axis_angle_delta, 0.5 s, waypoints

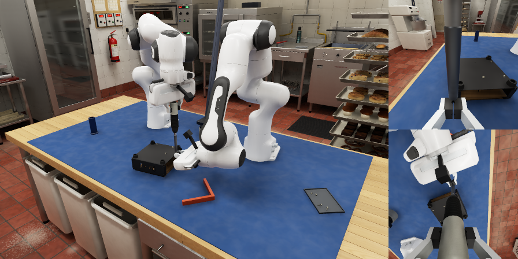R 490 188 352, 0 -2 -100, 98 -18 0, 30. L 488 197 149, 18 -97 -16, -98 -18 0, 2. Camera 1257 891 717, -72 -57 -40, -61 79 -3

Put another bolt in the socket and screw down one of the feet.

right position: 0.0 -0.1 0.9; rotation: 0.27 0.44 0.86 0.3; gripper: 0.0
left position: 0.0 0.0 0.1; rotation: 0.96 -0.26 -0.11 0.3; gripper: 1.3
